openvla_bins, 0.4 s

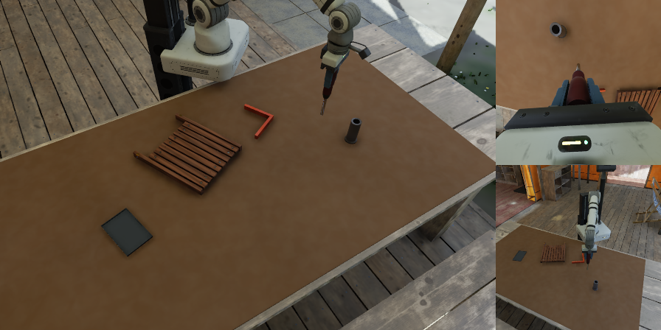R 271 -279 1257, -1 62 79, -54 66 -52, 34. Base. Camera 1849, 1 -62 -78

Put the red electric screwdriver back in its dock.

196 131 125 128 128 128 0 128 128 128
